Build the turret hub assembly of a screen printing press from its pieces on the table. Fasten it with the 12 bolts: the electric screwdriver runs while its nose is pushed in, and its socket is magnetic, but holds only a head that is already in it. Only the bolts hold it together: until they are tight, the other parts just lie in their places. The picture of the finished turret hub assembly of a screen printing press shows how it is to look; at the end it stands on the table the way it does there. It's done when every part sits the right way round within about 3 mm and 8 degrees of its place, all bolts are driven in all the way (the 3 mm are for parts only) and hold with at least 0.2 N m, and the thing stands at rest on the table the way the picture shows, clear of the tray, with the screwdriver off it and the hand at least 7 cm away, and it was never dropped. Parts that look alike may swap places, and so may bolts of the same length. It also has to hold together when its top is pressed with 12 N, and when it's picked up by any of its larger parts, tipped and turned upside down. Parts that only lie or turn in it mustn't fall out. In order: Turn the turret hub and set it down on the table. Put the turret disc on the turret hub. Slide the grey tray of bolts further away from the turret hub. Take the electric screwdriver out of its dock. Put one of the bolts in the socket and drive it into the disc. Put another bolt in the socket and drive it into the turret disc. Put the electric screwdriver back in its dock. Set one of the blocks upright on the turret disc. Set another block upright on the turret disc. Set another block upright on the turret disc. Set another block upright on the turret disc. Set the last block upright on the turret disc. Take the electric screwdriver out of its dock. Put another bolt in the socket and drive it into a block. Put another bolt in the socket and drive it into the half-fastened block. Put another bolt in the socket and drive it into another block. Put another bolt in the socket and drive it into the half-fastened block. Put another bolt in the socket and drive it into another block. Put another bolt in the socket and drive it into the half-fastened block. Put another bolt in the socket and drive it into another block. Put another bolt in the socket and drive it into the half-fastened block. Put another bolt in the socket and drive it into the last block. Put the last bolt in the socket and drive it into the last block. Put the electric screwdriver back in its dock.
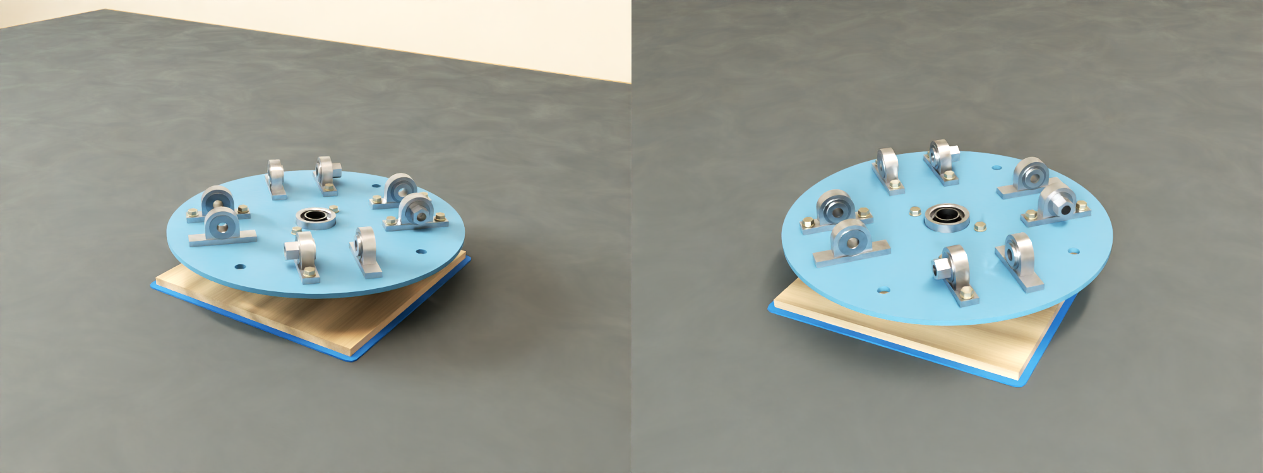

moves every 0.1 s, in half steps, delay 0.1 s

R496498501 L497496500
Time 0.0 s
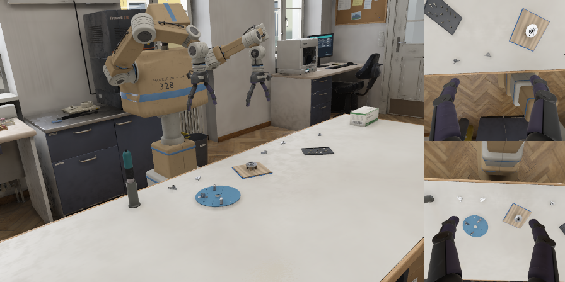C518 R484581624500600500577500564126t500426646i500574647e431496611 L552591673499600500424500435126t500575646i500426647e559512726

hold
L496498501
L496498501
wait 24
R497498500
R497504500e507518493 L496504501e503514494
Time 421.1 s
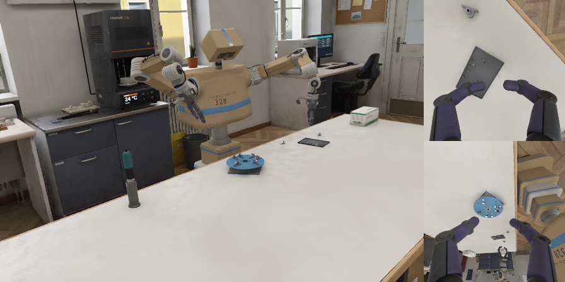C518 R481595617539590520457498590056t500464646i500536646e417540643 L625638720492600505516497599028t500523630i500478631e625550768

L405498474505526523500
L409498472510524534500
L415500473514522544500
L425510474516518550500
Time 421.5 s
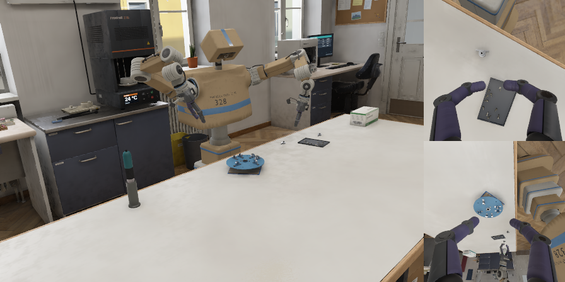C518 R481595617539590520457498590056t500464646i500536646e417540644 L605637714474596513535496594028t500523630i500478631e622551758

L440522482517512547500
L462536489510508532500
L483548497504504516500
L496546501
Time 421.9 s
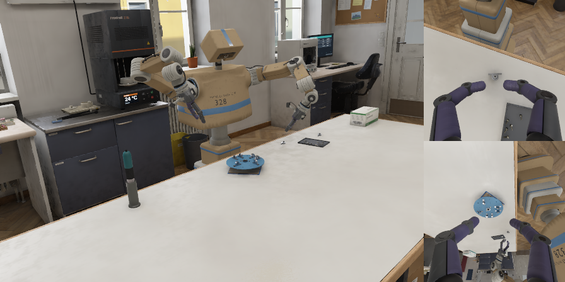C518 R481595617539590520457498590056t500464646i500536646e417540644 L594643710451583526544499590028t500523630i500478631e615559742

L500538503500500503500
L500528503
L500518503
L500508503
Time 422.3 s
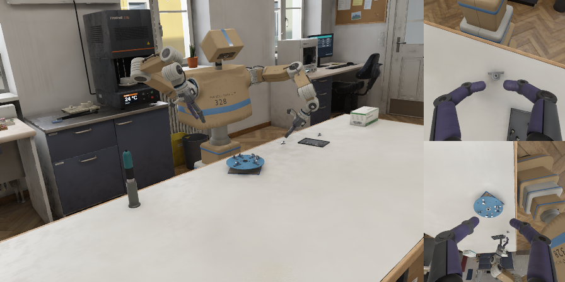C518 R481595617539590520457498590056t500464646i500536646e417540644 L594651710449582526544499590028t500523630i500478631e614567739

hold
L500498506
hold
hold
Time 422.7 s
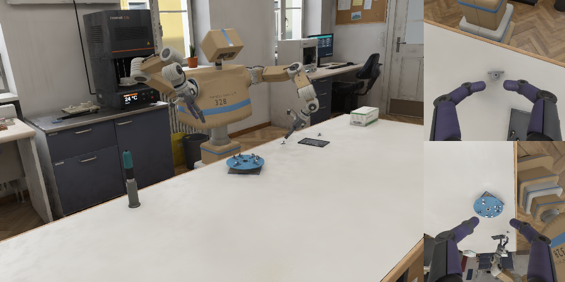C518 R481595617539590520457498590056t500464646i500536646e417540644 L594652710449582526544499590028t500523630i500478631e614567739

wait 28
L498500504
L494508508
L491518511e501508501
L491522511
L491522511
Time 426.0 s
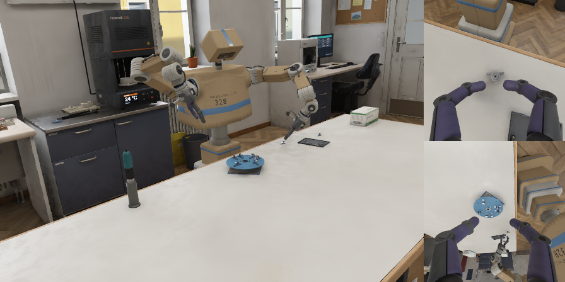C518 R481595617539590520457498590056t500464646i500536646e417540644 L593654711449582526544499590028t500523630i500478631e615568740

L491522511500500503500
L493518510
L494514508
L493512507
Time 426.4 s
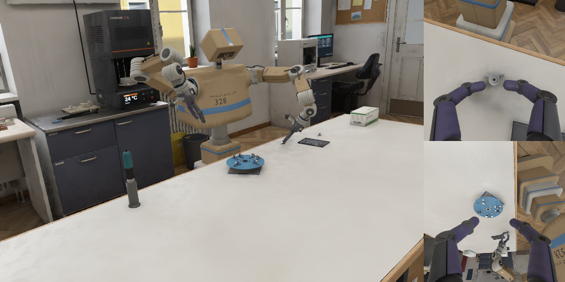C518 R481595617539590520457498590056t500464646i500536646e417540643 L591659713448581526544499590028t500523630i500478631e616572741

L493508507
L494506505
hold
L498500504
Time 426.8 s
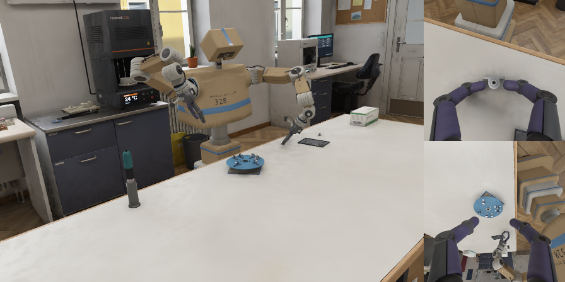C518 R481595617539590520457498590056t500464646i500536646e417540643 L590661713448581526544500590028t500523630i500478631e616573741

hold
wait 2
Lt500495500i500505500
hold
L498500504i500505500
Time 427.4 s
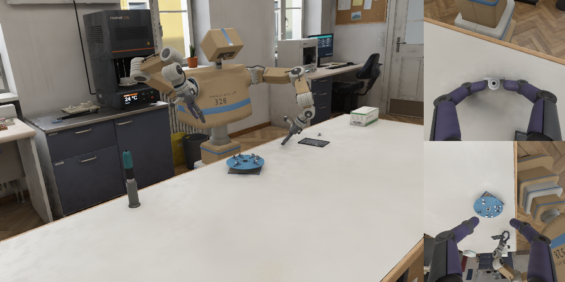C518 R481595617539590520457498590056t500464646i500536646e417540643 L590662713448581526544500590026t500522630i500479631e616573741

Lt500497500i500505500
Li500505500
Lt500497500i500500501
Lt500499499i500504498
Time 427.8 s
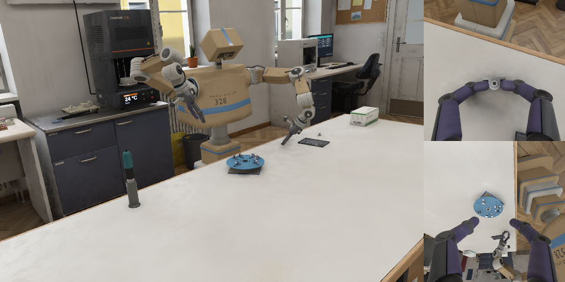C518 R481595617539590520457498590056t500464646i500536646e417540643 L590662713448581526544500590017t500517630i500484631e616573741

Lt500496496i500510494
Lt500492494i500516490
Lt500492495i500514492
Lt500491496i500515492
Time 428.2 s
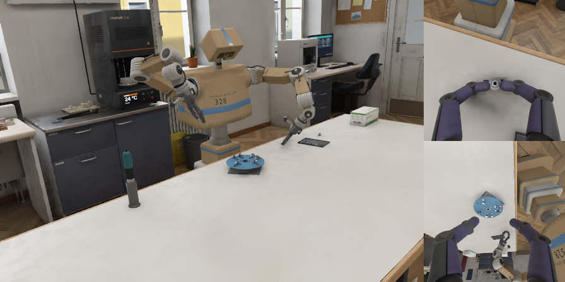C518 R481595617539590520457498590056t500464646i500536646e417540643 L590662714448581526544500590014t500517629i500486630e616574741

hold
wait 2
L500490503
L500470503
L498456504496504501500
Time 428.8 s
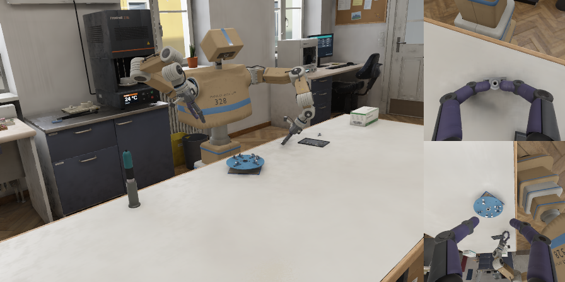C518 R481595617539590520457498590056t500464646i500536646e417540643 L590661714448581526544500590014t500516629i500486630e616573741

L497456506483510502500
L498466507472516502500
L500482506465520503500
L498494504462520503500t500491495
